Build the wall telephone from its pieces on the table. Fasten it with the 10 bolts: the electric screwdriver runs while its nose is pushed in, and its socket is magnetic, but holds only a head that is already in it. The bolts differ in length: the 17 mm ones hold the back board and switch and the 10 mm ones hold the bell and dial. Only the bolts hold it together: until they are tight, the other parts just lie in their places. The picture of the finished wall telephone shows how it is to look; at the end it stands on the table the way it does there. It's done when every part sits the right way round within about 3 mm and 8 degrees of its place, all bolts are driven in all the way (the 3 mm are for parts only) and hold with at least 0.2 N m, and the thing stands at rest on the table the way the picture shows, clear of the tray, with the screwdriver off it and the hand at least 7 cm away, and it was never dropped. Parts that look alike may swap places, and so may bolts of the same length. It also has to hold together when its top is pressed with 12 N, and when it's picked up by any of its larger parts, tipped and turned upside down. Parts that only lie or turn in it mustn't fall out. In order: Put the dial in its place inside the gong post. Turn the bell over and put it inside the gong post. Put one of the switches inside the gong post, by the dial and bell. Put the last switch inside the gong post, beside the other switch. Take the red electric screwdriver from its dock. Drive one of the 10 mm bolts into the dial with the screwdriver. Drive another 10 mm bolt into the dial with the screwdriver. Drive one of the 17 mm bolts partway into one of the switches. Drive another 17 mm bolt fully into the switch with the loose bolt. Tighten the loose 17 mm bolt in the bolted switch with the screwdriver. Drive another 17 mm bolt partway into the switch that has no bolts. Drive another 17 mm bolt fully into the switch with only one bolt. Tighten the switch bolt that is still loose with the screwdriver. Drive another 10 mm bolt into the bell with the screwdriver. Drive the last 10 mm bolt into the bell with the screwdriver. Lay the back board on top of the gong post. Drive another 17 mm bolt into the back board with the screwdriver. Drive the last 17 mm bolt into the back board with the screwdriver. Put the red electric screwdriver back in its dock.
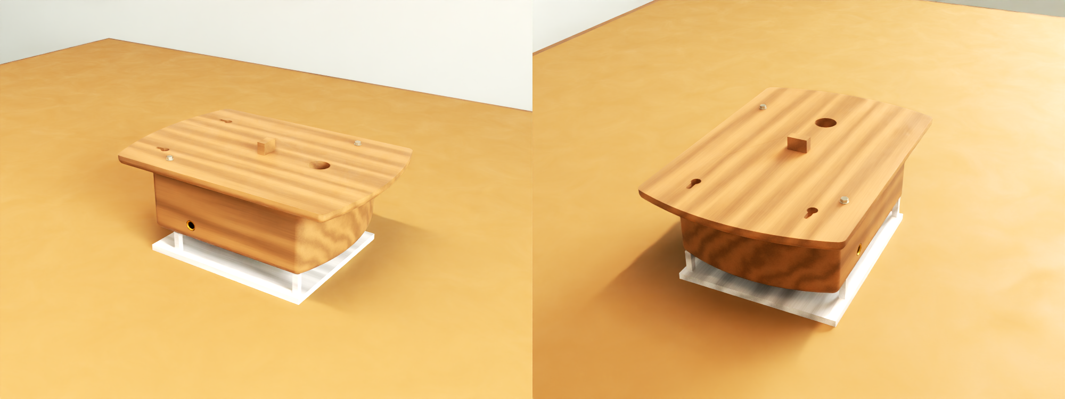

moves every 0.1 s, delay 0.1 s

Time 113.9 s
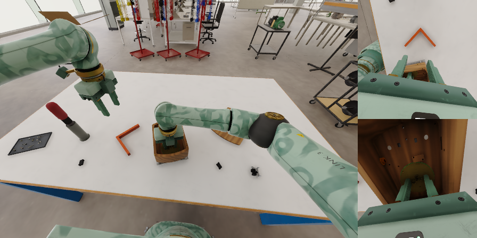C547 R491624320501600500598499520034e558561297 L437576332500600499525501597050e383531286 E506548

R500486499
R500476499
R500470499
R501468499500499500516
R502469499
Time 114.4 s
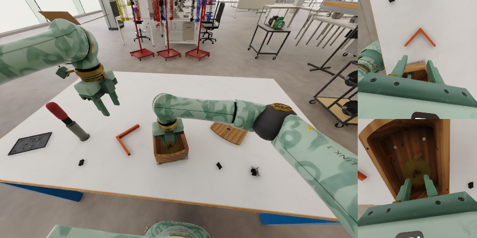C547 R491613319501600500598499520040e559555299 L437576332500600499525501597050e383531286 E506548

R510475498500495500500
R524487494499485500500
R538496490499478500500e539507496
R546501487499474500500
R549503486500472500500
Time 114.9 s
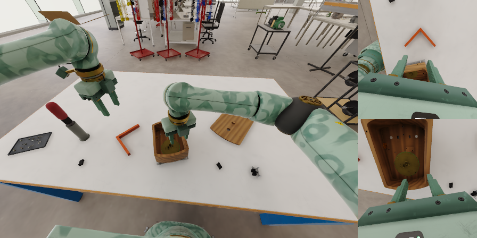C547 R506605316501600500587499549050e576551298 L437576332500600499525501597050e383531285 E506548

R549503486500472500500
R549503485499472499500
R549503485499472499500e543512477
R549503485499471499500
R549504485499471499500
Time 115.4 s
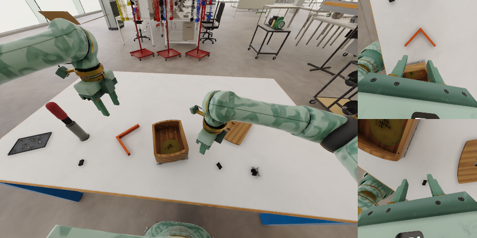C547 R530606309500600501555499584050e597555290 L437576332500600499525501597050e383531285 E506548

R549504486500472500500
R549503486500472500500
R549503486499472499500
R549503486499472499500
R548505486500475499500e529502455
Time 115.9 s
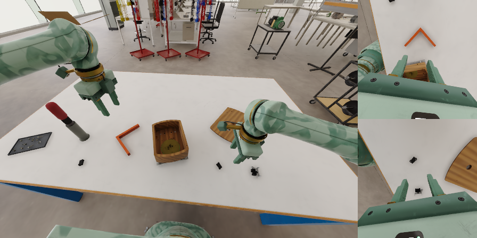C547 R559608301500600500498500600050e623559266 L437576332500600499525501597050e383531285 E506548

R543509487500482499500
R536512489500490500500
R527513492500496500500
R518511495
R510507497
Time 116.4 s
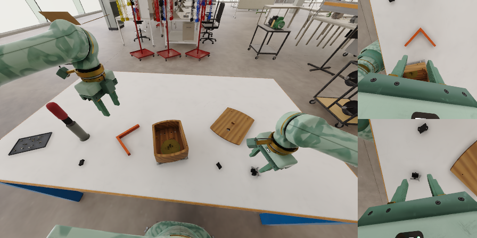C547 R576613297500600501480499598050e631559250 L437576332500600499525501597050e383531286 E506548

R505503498
hold
hold
hold
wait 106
R501500500500500500497
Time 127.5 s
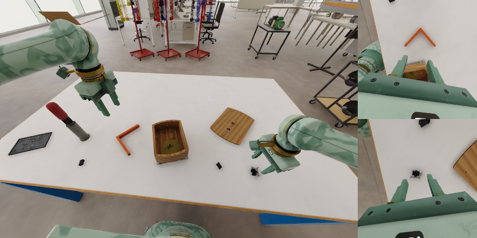C547 R578615296500600501480499598050e632558247 L437576332500600499525501597050e383531286 E506548

R504505499500506500500
R508511497500514500500
R511515496500518500500
R511516496500519500500
R509513496500516500500
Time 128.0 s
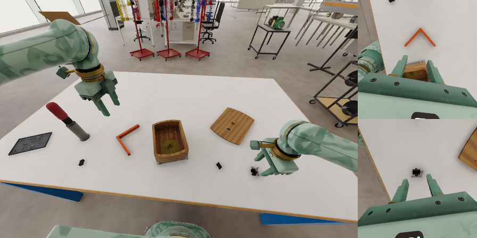C547 R582620295500600500501500600047e633559245 L437576332500600499525501597050e383531286 E506548

R506509497500511500500
R504505498500507500500
R502503499500504500500
hold
hold
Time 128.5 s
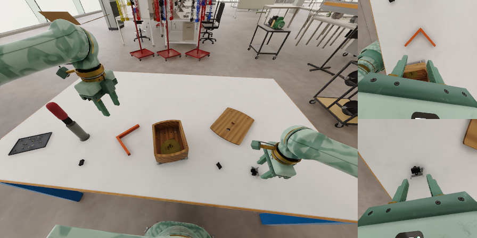C547 R584624294500600500517500598047e634559242 L437576332500600499525501597050e383531286 E506548

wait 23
R500502499
R500509499500501500500
R500513499500502500500
R500511499
R500508500
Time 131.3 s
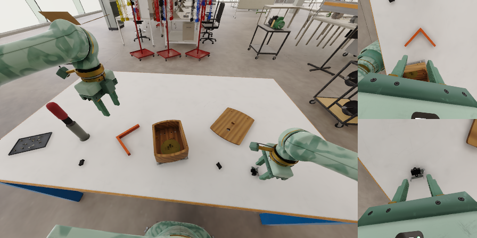C547 R584628294500600500519500598047e633561242 L437576332500600499525501597050e383531286 E506548

R500505500
hold
hold
R500500500500500500460
R500500500500500500460
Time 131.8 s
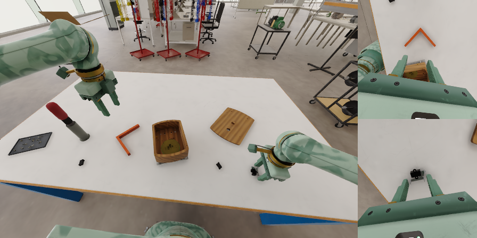C547 R584630294500600500519500598042e633561242 L437576332500600499525501597050e383531286 E506548

R500500500501500500490
R500500500501500500490
R500500499500500500490
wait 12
R500500500
hold
hold
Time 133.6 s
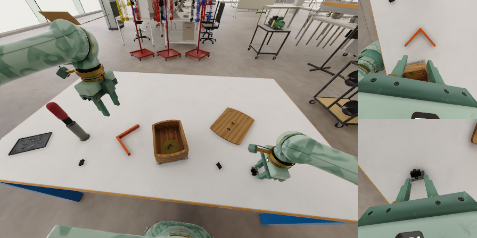C547 R584630294500600500519500598034e633561242 L437576332500600499525501597050e383531286 E506548

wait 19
R500498500 L502499500500500499489
R499488500 L510497499499497492500
R495477502500501502500 L520494498498493485500
R482471507501503510500 L528492498497490479500
R470468512501505518500 L533490498496489475500
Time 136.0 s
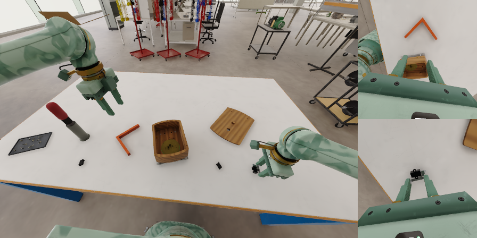C547 R582624295497600501520500598034e633559242 L444575332515599498518499598050e382532285 E506548

R463467516501506523500 L535489498494489473500
R459466518501506525500 L535488497493490473500
R458465519500506525500 L535487497492490473500
R458465518500506526500 L535486497491490473500
R458464517499506526500 L534486497490491473500
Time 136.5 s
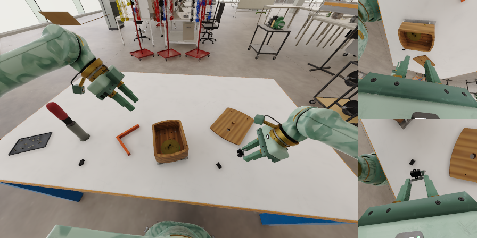C547 R561605304456590504529510595034e633558246 L463569331561579494499508600039e380538283 E506548

R458463517499505526500 L533486497489492473500
R459462518499505526500 L533485498488493473500
R460462518498505526500 L532485498488494474500
R460462517497504526500 L532485498487495474500
R460462517497504525500 L531485497487496474500e510535502
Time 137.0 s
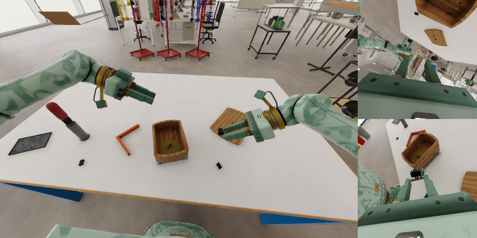C547 R539585314420559507529528591034e628564253 L481561330591540492495532595039e380548282 E506548

R461462518497503525500 L529486497487497475500e515544501
R462462517497503526500 L527487497488498477500e520545501
R465464516497502525500 L524490497492499484500e520536502
R468467515497502522500 L521495497496499491500
R475473512497501518500 L516497498498500496500e514515504
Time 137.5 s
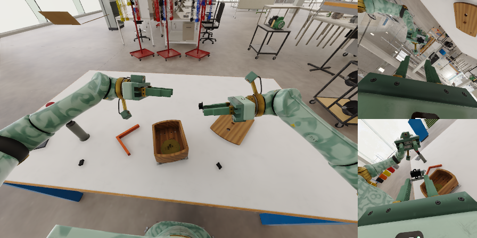C547 R519565323402518508516545588034e617575263 L496554329600501491507549587039e389567284 E506548

R481480509498501514500 L511499499
R488487505499501509500 L507500499e507508501
R494493502499500505500 L504499499
R498497500
R499499500 L500500499
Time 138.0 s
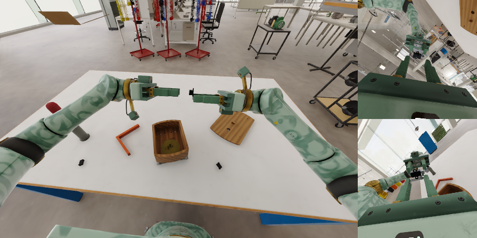C547 R511557326400500508507550586034e608581267 L500554329600499491508550586039e394573286 E506548

hold
hold
hold
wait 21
L503499499e504504500
L509499499501499500500e509509502
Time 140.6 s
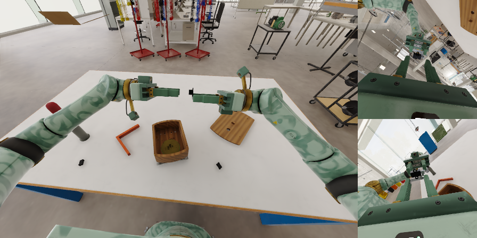C547 R511557326400500508507550586034e608581268 L500554329600499491508550586039e394573285 E506548

L514499498
L514498498501499500500
L511498498
L508498498
L506499499
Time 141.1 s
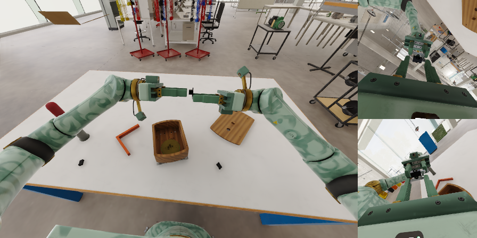C547 R511557326400500508507550586034e608581268 L507553328600499493507549587039e398575287 E506548

L504500500
L502500500
hold
hold
L500499499500500500461
hold
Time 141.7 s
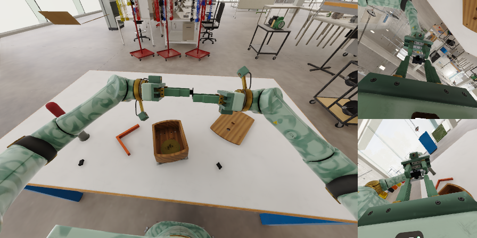C547 R511557326400500508507550586034e608581268 L508554328600500493507549587039e400575288 E506548

hold
hold
hold
R500499500500501500500
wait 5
R500500500500500500515
hold
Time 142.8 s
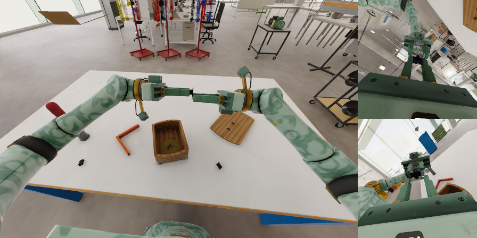C547 R511557326400500508507550586034e608581268 L508553328600500492507549587024e400575288 E506548

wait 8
R500499499
hold
hold
hold
hold
hold
R502500499 L498501500499500501500
R510500498 L492504501497500504500
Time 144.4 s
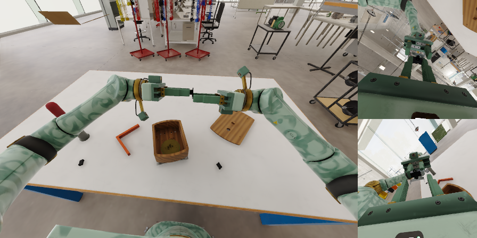C547 R511557326400500509507550586049e608581268 L508554328600500493507549587024e400575288 E506548

R518502497500500499504 L488509503494499509500
R522509495500500493500 L489517505488498517500
R521519492499500486500 L491525506483497524500
R517530489498500478497 L490528507482495527500
R513538488497500472500 L490528508482493527500
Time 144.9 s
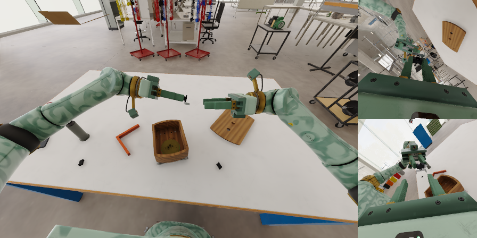C547 R522565323403520509518549585050e617575262 L502565331595532494482568572024e394561291 E506548

R512540487497500470500 L489528508483491526500
R514540487497499469500 L489527507484489527500
R515540487497499469500 L489527507485487527500
R514539487497500469500 L489526508486485526500
R515538487497500469500 L489526508488484526500
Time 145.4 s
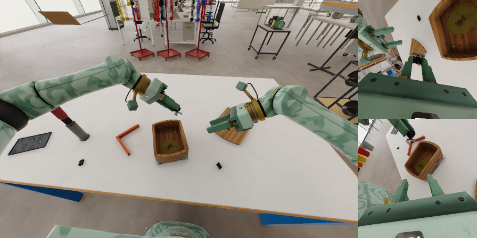C547 R529588316430571506543536583050e621562266 L496580335569572496435565540024e398545298 E506548

R516537487497500469500 L488525508489483526500
R516537487497500470500 L487524508491482526500
R516535487498500470500 L487523508493481526500
R515531488498499472500 L487523508495479526500
R513526490498499476500 L487522507496479525500
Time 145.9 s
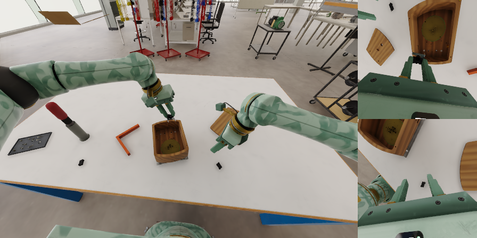C547 R537606310473596503556513582050e617558273 L490593340532595499406532506024e408535304 E506548

R510519492498500482500 L489519506498482521500
R507513494498500487500 L491514505500486517500
R504507496499500492500 L494508503501491511500
R502503497500500496500 L497504500500496505500
R500501498
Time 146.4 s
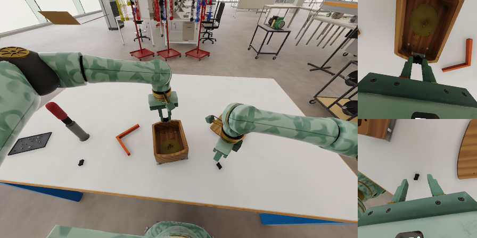C547 R542614307499600501557500582050e610556281 L484601343501600501402501479024e422529309 E506548

L500500499500499500500
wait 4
L500499500
hold
hold
hold
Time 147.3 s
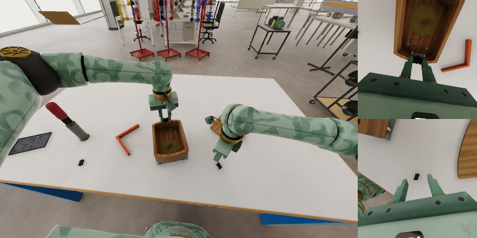C547 R542615307500600501557500582050e609556281 L484601343501600501402501478024e423529309 E506548

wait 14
L500501499501500500500
L500511499507500502500
L501522499512500503500
L502528498515501503500
L501529498516501503500
L500522499512500502500
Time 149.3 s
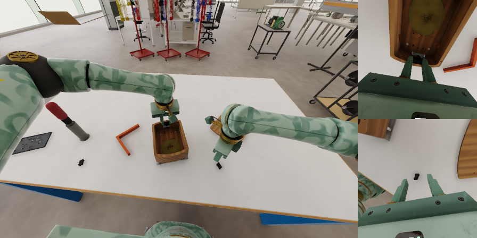C547 R542615307500600501557500582050e609556281 L485610342497599516402500479024e423531309 E506548

L500514500507500501500
L500508501
L500503501
L500501500
hold
